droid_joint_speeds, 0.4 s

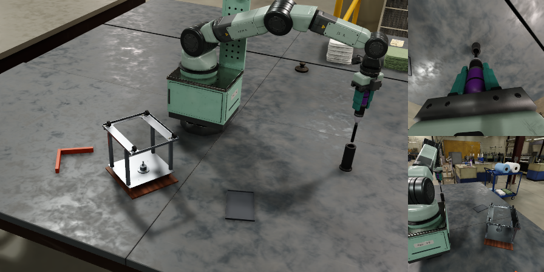R joints -76 59 23 48 -19 76 43, 58 617 273, -1 -1 -100, -76 65 0, 33. Camera 1627 648 1026, -79 -31 -53, -39 92 4

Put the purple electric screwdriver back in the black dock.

[0.00, 0.05, -0.01, 0.05, -0.01, -0.10, 0.01, 1.00]
